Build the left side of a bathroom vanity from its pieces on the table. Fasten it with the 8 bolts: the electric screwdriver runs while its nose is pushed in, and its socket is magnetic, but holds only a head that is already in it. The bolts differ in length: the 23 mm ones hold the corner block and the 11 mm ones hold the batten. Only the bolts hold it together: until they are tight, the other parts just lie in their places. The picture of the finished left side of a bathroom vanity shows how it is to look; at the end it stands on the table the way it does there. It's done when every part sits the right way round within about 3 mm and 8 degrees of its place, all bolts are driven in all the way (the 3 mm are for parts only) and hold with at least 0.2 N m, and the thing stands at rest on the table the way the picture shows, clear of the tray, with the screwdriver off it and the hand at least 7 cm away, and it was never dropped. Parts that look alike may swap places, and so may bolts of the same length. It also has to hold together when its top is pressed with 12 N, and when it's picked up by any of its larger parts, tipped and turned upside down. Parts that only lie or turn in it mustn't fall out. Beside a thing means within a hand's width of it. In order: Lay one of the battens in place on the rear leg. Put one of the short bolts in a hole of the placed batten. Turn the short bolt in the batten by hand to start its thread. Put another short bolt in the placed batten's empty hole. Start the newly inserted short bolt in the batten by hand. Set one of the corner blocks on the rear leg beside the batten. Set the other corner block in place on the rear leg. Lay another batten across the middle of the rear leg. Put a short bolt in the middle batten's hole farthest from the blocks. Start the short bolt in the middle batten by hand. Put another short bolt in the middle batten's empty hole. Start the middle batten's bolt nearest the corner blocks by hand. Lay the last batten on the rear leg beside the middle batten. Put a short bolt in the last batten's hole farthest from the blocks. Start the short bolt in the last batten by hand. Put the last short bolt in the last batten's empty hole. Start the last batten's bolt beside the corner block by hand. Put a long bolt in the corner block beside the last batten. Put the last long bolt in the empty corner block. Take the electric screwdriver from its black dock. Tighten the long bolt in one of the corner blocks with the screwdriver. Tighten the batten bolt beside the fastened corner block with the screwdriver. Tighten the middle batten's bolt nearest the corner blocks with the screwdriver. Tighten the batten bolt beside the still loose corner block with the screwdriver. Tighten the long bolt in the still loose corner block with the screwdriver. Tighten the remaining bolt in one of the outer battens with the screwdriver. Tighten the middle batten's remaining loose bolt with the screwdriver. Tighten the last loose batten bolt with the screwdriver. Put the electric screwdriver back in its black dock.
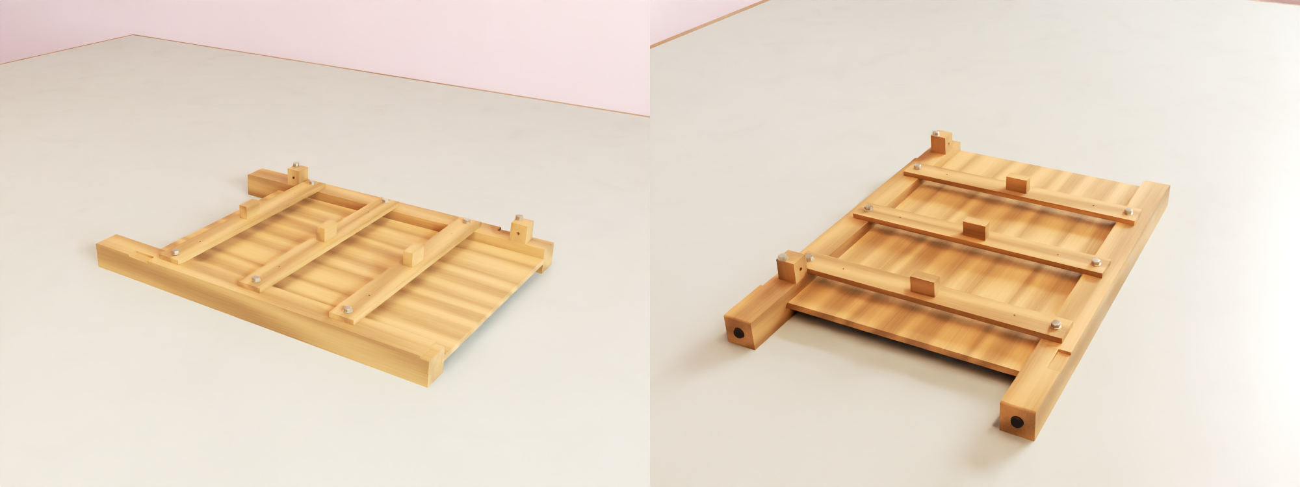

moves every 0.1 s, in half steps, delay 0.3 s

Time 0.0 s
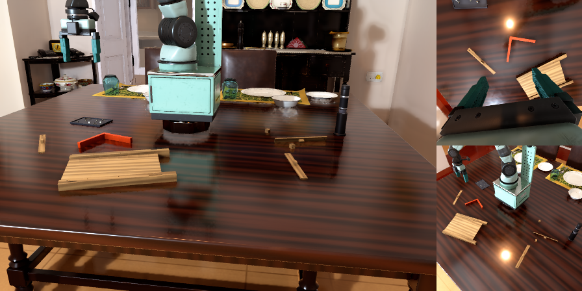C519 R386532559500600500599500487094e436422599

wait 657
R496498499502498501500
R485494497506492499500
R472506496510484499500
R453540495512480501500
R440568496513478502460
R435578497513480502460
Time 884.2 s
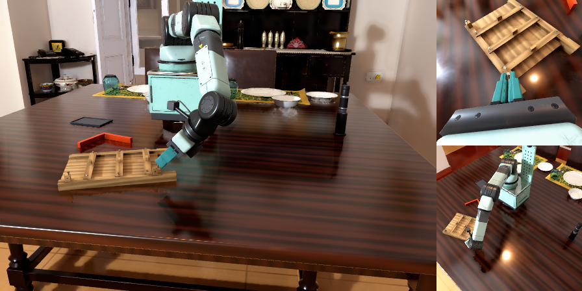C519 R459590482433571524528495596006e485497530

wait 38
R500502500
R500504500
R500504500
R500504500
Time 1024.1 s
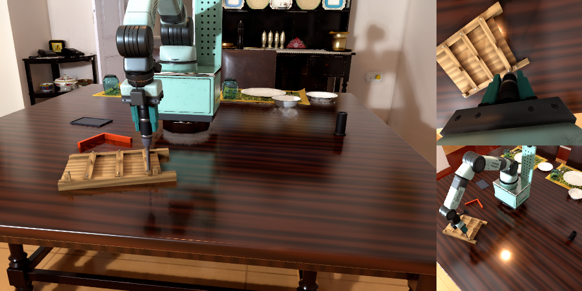C519 R452567484503598520599499489034e454462538

hold
hold
hold
hold
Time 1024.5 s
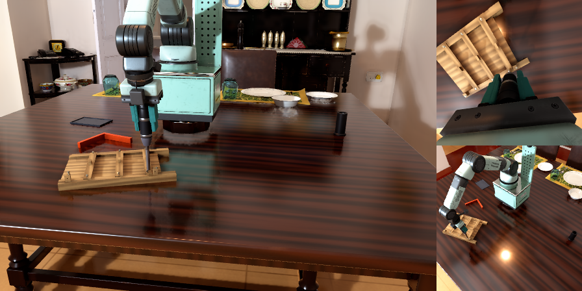C519 R452567484503598520599499489034e454462538

R500500500
hold
R500502500
hold
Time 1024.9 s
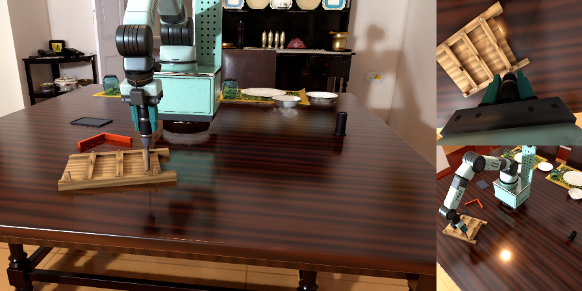C519 R452567484503598520599499489034e454462538

R502500501
hold
hold
hold
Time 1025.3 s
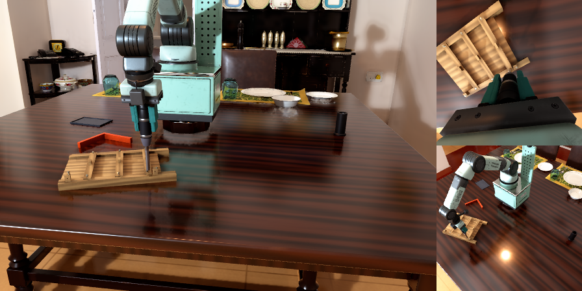C519 R452567483503598519599499489034e454462538

hold
hold
hold
hold
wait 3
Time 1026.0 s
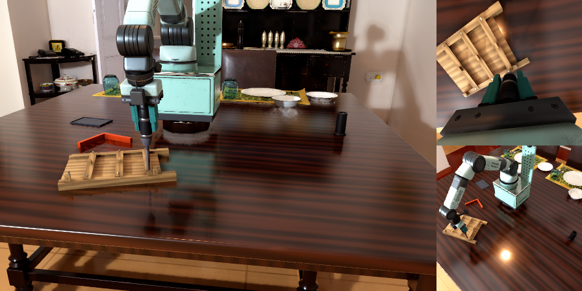C519 R452567484503598519599499489034e454462538

hold
hold
hold
hold
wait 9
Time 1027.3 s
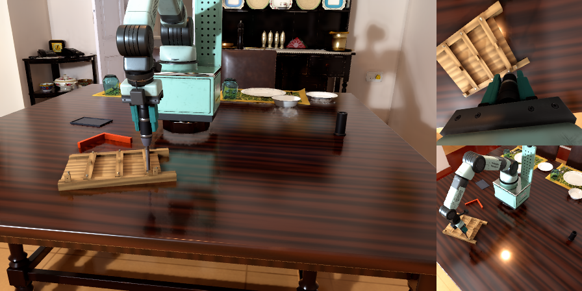C519 R452567484503598519599499489034e454462538

hold
hold
hold
hold
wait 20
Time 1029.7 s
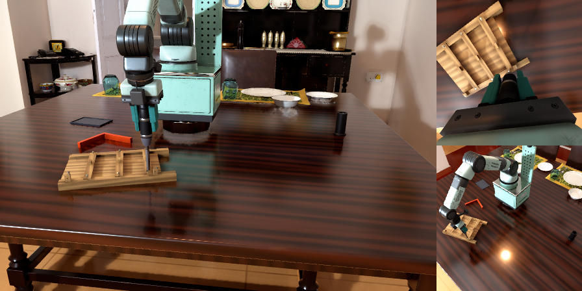C519 R452567484503598519599499489034e454462538

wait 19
R500500500
hold
R500502500
R500506500
hold
R503506502
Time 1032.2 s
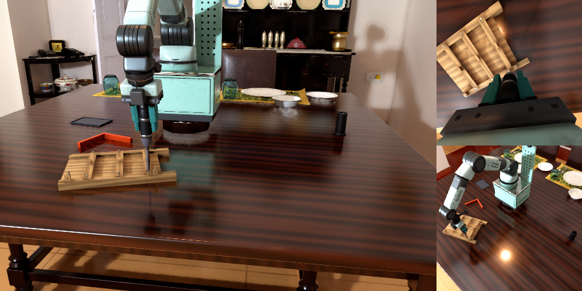C519 R452567483503598520599499489034e454462538

R503506502
R502506501
R502506501
hold
